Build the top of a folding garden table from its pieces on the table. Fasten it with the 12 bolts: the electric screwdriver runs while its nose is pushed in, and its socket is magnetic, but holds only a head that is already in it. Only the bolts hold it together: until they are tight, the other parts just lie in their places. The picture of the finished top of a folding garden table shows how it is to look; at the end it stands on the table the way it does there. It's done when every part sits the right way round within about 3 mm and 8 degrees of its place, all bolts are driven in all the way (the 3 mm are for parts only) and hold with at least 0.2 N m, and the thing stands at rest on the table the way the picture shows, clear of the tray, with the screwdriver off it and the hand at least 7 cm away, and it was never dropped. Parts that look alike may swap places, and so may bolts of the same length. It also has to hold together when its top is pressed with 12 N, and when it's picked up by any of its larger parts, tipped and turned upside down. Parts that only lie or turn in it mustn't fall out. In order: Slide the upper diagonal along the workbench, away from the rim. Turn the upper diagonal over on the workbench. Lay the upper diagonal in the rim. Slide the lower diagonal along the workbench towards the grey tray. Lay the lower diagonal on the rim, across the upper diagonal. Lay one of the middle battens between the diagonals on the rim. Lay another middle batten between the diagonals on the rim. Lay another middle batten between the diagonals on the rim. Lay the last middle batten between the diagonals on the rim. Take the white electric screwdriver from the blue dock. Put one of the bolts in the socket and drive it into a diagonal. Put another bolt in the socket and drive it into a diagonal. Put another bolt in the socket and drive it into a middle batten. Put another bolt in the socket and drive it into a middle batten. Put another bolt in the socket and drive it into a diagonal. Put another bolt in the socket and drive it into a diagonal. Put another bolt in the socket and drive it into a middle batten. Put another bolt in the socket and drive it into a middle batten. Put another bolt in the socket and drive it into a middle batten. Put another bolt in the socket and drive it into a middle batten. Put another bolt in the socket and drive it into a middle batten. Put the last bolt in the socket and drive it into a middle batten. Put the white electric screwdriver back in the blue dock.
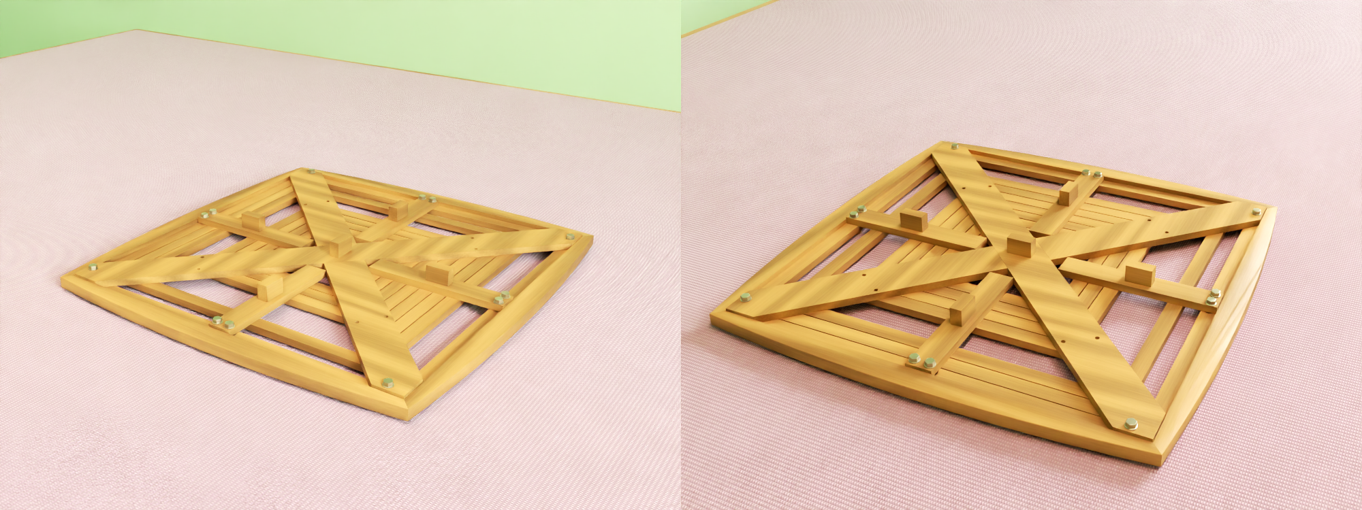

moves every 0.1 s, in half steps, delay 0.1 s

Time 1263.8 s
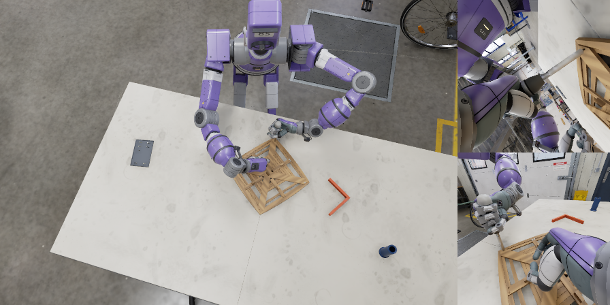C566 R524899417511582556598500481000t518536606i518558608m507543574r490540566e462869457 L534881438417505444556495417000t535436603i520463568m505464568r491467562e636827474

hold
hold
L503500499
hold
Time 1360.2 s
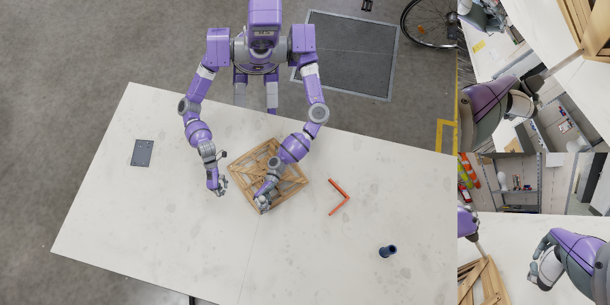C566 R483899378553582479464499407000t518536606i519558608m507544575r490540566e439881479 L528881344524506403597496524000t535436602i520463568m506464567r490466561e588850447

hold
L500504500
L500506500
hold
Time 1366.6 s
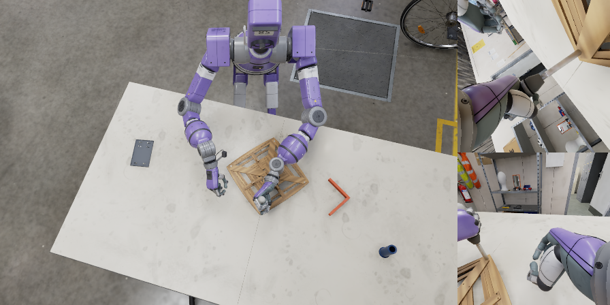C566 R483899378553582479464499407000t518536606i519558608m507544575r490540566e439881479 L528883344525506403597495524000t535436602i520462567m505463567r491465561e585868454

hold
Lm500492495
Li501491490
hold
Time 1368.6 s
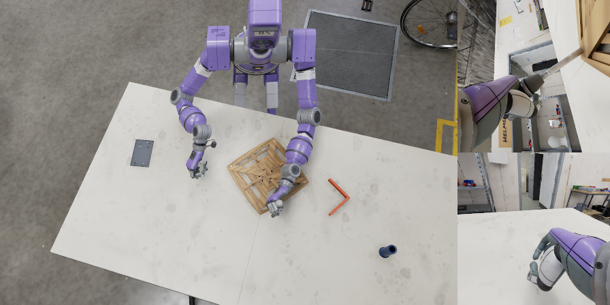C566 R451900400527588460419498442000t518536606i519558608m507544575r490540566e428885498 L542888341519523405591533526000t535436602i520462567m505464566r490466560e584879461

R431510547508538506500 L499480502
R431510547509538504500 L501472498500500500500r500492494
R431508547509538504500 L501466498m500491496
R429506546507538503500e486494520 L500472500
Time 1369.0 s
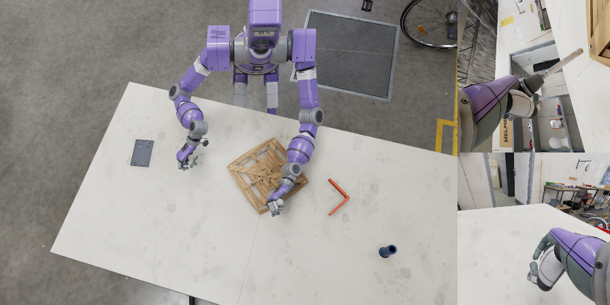C566 R436902410513591459406498466000t518536606i519558608m507544575r490540566e426885504 L542883341518522404591534525000t535436602i520462567m505463566r491466560e587876460

R428508548507538503500 L502482501i501491490r499492495
R428510548510538502500
R427510547511538501500
R429508546509538500500
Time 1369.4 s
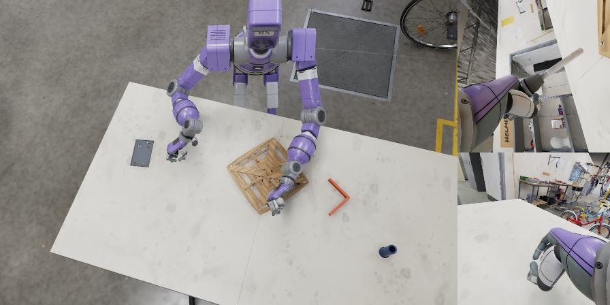C566 R421904419501593463400498492000t518536606i519558608m507544575r490540566e423884508 L542881341519522404591534525000t535436602i520462567m505463566r490465560e589875460

R428506548509540500500e490492513
R430506549509538500500 Li500491491
R428506548509538500500
R427508547509538500500
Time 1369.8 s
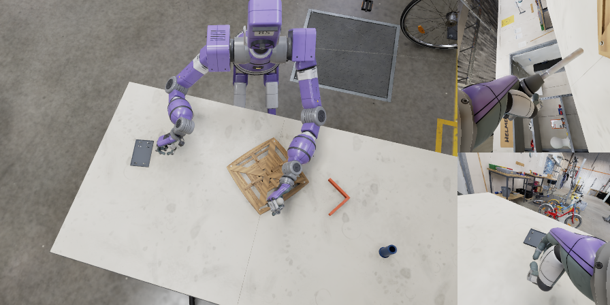C566 R405905430493595469402499519000t518536606i519558608m507544575r490540566e421883511 L542881341519522404591534525000t535436602i520462567m505463567r490465560e589875460

R427508547508540497500
R427506547508538497500e488490506
R426504549506538496500
R426504549506538496500e480480504 Li501491491
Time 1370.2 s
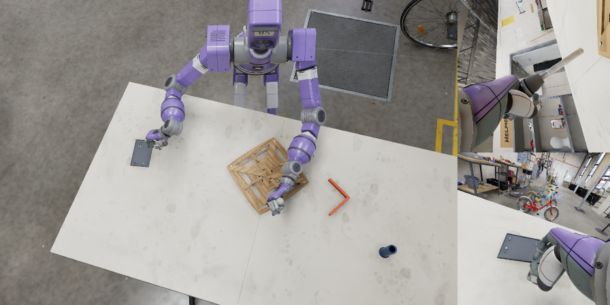C566 R390907440487596477411499545000t518536606i519558608m507544575r490540566e419881512 L542881341519522404591534525000t535436602i520462567m505463567r490465560e589875460

R428508548507538494500e472466507
R433516543507536494500
R445528536504530495500
R472542518503516499500
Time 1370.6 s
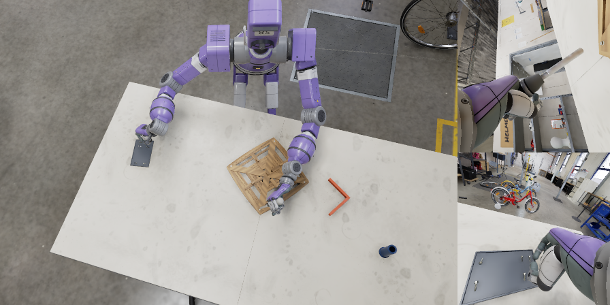C566 R376910449487598484425501566000t518536606i519558608m507544575r490540566e416877513 L542881341519522404591534525000t535436602i520462567m505463567r490465560e589875460

R493542506
R503526499
Li502491491
hold
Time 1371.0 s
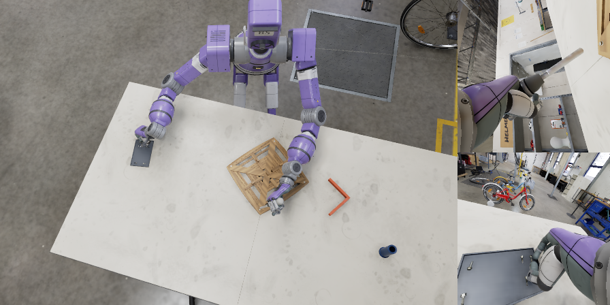C566 R375916450486598485426500568000t518536606i519558608m507544575r490540566e417879513 L542881341519522404591534525000t535436602i520462567m505463567r490465560e589875460

Lm500492495
hold
L499500502502500501500
hold
Li501491491
L500498500
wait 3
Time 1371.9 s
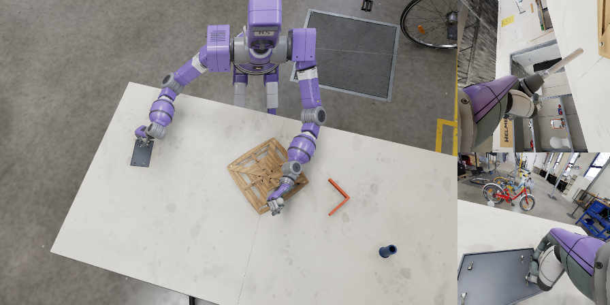C566 R375916450486598485426500568000t518536606i519558608m507544575r490540566e417879513 L542881341519523404591534526000t535436602i520462567m506463566r491465560e589875460

Li500491491
Lr500492494
hold
hold
hold
Lr499492494
hold
hold
hold
Li501492490
hold
hold
Lm500491496
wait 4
Li502491491
hold
hold
Li501491491
hold
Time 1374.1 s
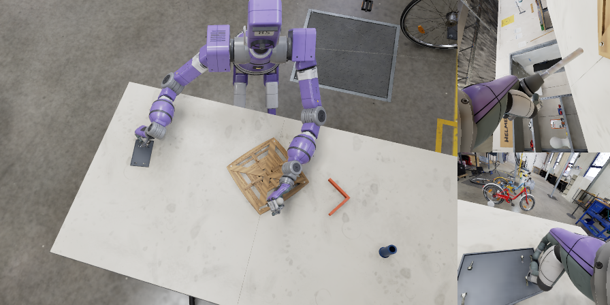C566 R375916450486598485426500568000t518536606i519558608m507544575r490540566e417879513 L542881341519523404591534526000t535436602i520462567m506463566r490465560e589875460

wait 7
Li500491491
hold
hold
hold
hold
Li501491491
hold
Lr499492495
hold
hold
hold
hold
Lr499492494
hold
hold
Lm499491495
hold
hold
hold
hold
Li502491491
hold
hold
Lm500491495
Li501491491r500492494
hold
Lm501491495
hold
hold
hold
hold
hold
Lm499491495
hold
Lr499492494
hold
Li500491491
hold
R492500494500502500500t500495500i499505500
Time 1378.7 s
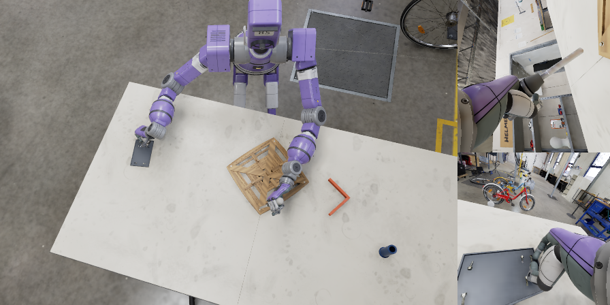C566 R375916450486598485426500568000t518536606i519558608m507544575r490540566e417879513 L542881341519523404591534526000t535436602i520462567m505463566r490465560e589875460

R479502483500508500500
R475506479500510500500 Li501491491
R482514482
R491516491
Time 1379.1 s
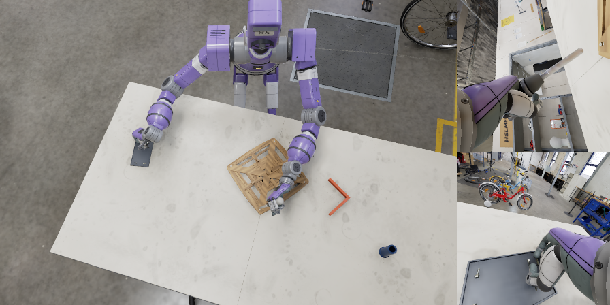C566 R371917446485598486430500571007t518532606i518563608m507544575r490540566e418878507 L542881341519523404591534526000t535436602i520462567m505463566r490465560e589875460

R497514496
R500510500498502499500
Re496498503
Lm500491496
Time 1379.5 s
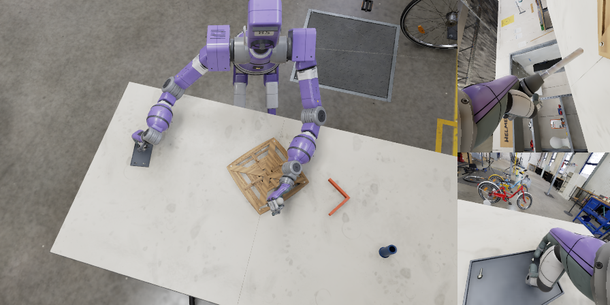C566 R371919446486598485430500572007t518531606i518563608m507544575r490540566e418878506 L542881341519523404591534526000t535436602i520462567m505463566r490465560e589875460

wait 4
Lr499492495
R500502500
Li502491491
Rt500502500i500498500
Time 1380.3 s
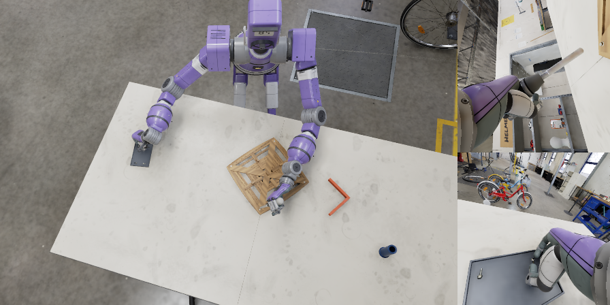C566 R371920446485598485430500572007t518531606i518563608m507544575r490540566e418878507 L542881341519523404591534526000t535436602i520462567m505463566r490465560e589875460

Rt500501500i500499500
Rt500503499i500497499m500500498r500500499
Rt500505498i501496498m500500497r500500497 Li501491491
Rm500500497
Rm500500497r500500497
Ri500498500m500500497r500500497 Lr500492494
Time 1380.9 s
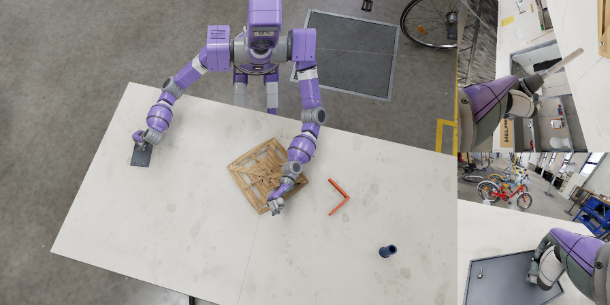C566 R371920446486598485430500572000t518537605i519558606m507544572r490540564e418878507 L542881341519523404591534526000t535436602i520462567m505463566r490465560e589875460

Rt500501500m500500497r500500497
R498502499t500501500i500498500m500500497r500500497
R500500500t500502500i500498500m500500497r500501497 Lm500492495
Rt500502500i500498500m500500497r500501497
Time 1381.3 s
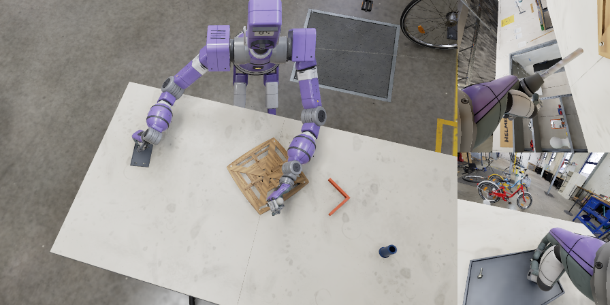C566 R371920446486598485430500572000t518538605i519556606m507544568r490540560e418878506 L542881341519523404591534526000t535436602i520462567m505463566r491465560e589875460

Rt500502500i500498500m500500497 Lr499492494
Rm500500497r500501498
Li500491491
Rt499496502i499504502m499499510r500499509
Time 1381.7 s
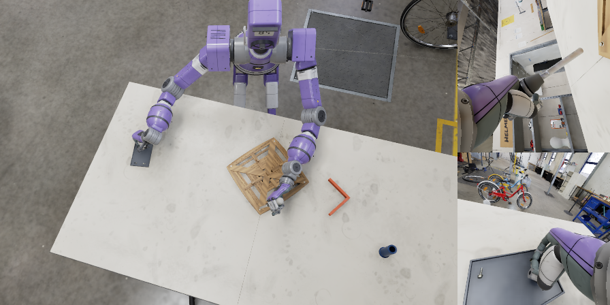C566 R371920446486598485430500572000t518540605i519554606m507544564r490542557e418878506 L542881341519523404591534526000t535436602i520462567m506463566r491465560e589875460

Rt499495502
Rt500502501i500497501
Ri500495500m500501503 Li501491491
R500502500i501495500
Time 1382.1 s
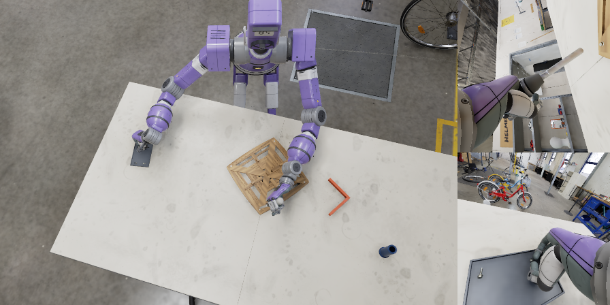C566 R371920446486598485430500572000t517538606i519556608m506543574r490540566e418878506 L542881341519523404591534526000t535436602i520462567m506463566r491465560e589875460

Rt500500499i500499500
R500502500t500502498i500497498m500500499r500500499
Rt501504498i501496497m500500497r500500497
R500502500 Lm500491496
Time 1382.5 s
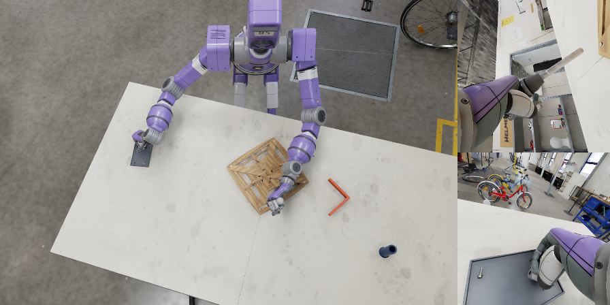C566 R371920446485598485430500572000t518540606i519553608m506543574r490540566e418878506 L542881341519523404591534526000t535436602i520462567m506463566r491465560e589875460

Rm500500497r500500497
Rm500500497r500500497
Rm500500497
Rt500503498m500500497r500500497
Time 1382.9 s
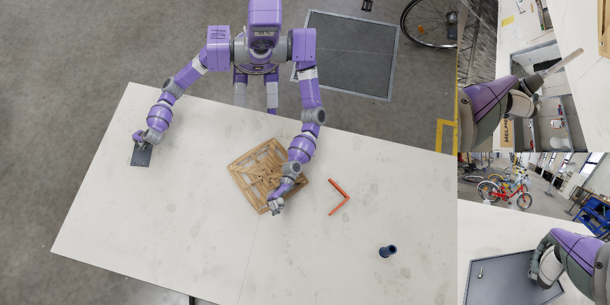C566 R371920446485598485430500572000t518541606i519553608m506543570r490540562e418878506 L542881342519523404591534526000t535436602i520462567m506463566r491465560e589875460

Rm500500497r500501497e519520493
Rm500500497
Rm500500497r500501497
Rm500500497r500501498
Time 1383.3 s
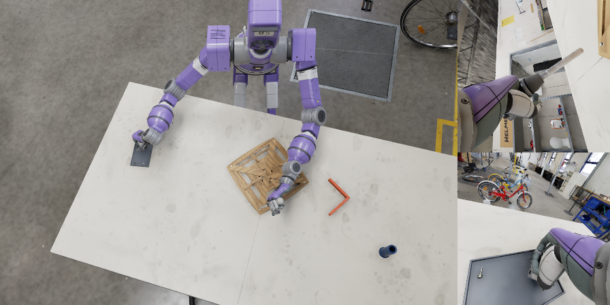C566 R371920446486598485430501572000t518541605i519553607m506543566r490541558e421881506 L542881341519523404591534526000t535436602i520462567m506463566r491465560e589875460

R500498500m500501498
R505486498499498502500r500501499 L499490502i502491491
R511474496499492502500m500501499r500501499 L497484507
R526472492497482505500m500501499 L492478521500498504500
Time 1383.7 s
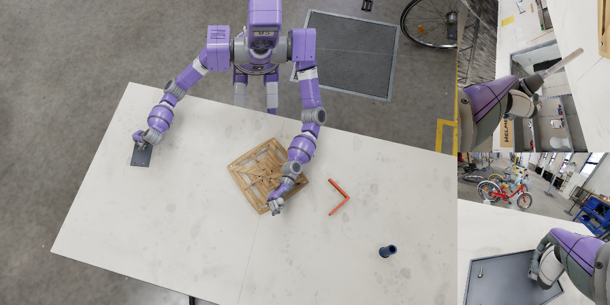C566 R372918445485598485429500571000t518541605i519553607m506544563r490542556e420880506 L542880342519523404591534526000t535436602i520462567m506463566r491465560e590875460

R539482488497472507500 L485478535500496509500
R548488483494466508500 L482476547501494512500
R551488482492462507500 L480474555501492512500i501491491r499492495
R551488482492462507500 L480472557499492511500
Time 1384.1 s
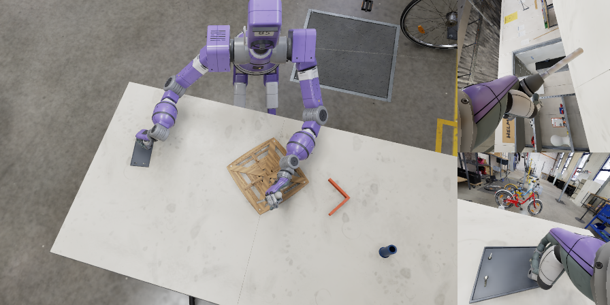C566 R380914442484596479417498555000t518541605i519553607m506545563r490543556e420882513 L539875349520524405588539528000t535436602i521462567m506463566r491465560e592880464

R551488482490462506500e494500539 L476472560499492511500
R552490480491462505500 L476472560498492513500
R553490481491462505500 L476472560498492513500i500491491
R553488481489462504500 L475474557498492513500
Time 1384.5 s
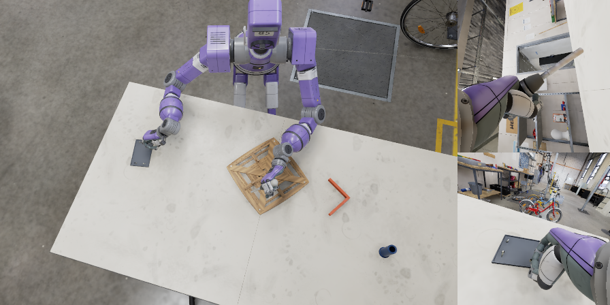C566 R391912438487594468405496530000t518541605i519553607m506545563r490543556e419882521 L535870362523525406582546533000t535436602i520462567m506463566r490465560e590888471

R552486480488462503500 L476474555499490511500
R552486480488462503500 L475474557499490511500m500492495e473524525
R551488482488462501500 L477472558498492513500e488514516
R551488482488462501500 L478472560498492513500r499492494e500506509
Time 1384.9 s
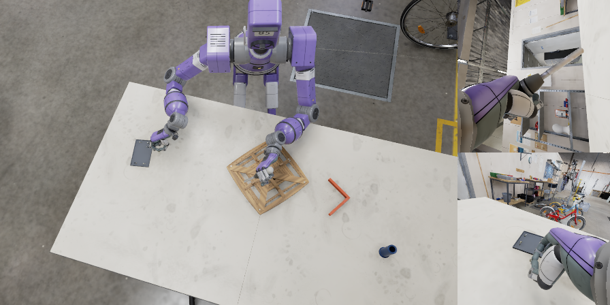C566 R400909434493591459400495507000t518541605i519553607m506545563r490543556e419882525 L531865372527526407577552536000t535436602i520462567m506463566r490465560e585892475

R548486479489462499500 L481474559498492513500e498506508
R549486477489462499500 L479474559498492513500e496504503
R548488479488462497500e491486520 L478474556499492511500e496498494
R552490480488462497500 L478474551498492510500i501491491m499492495e496494489
